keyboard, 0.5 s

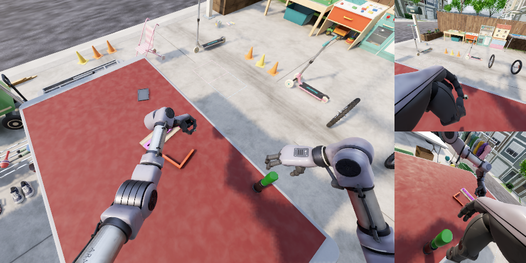R 313 593 203, -1 100 -2, -93 0 37, 72, tips 15 3 124, 24 90 125, 5 90 125, -11 40 66, -27 38 59. L -15 697 441, 58 77 -26, -31 -9 -95, 0, tips 15 -39 108, 21 -51 109, 5 -45 63, -12 -43 56, -28 -40 51. Base. Head 0 58. Camera 1627, 0 85 53, 100 0 0

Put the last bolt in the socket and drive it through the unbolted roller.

R> a3 f63 s5 k1
